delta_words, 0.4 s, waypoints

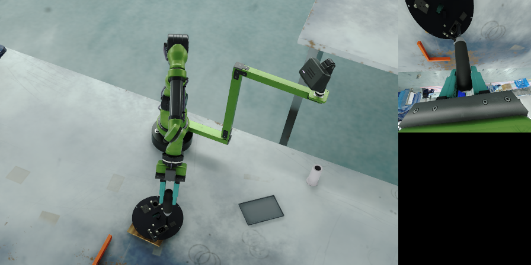R 21 1403 937, -5 82 -57, 100 -1 -9, 31. Camera 2383, 6 75 66, 100 -9 0

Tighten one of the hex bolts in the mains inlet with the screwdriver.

R left 11 up 4 away 8 close 31
